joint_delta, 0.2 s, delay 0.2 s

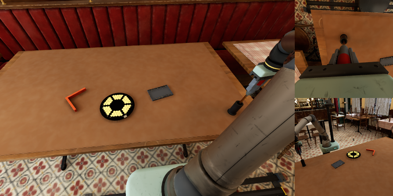R joints 59 23 12 90 -5 68 -52, 380 -404 206, 0 0 -100, -10 99 0, 30. Torso joints 405. Base. Camera 9 141 652, 63 -7 -77, -12 -99 0

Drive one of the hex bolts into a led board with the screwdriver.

R497487499457505556497470 B500500500
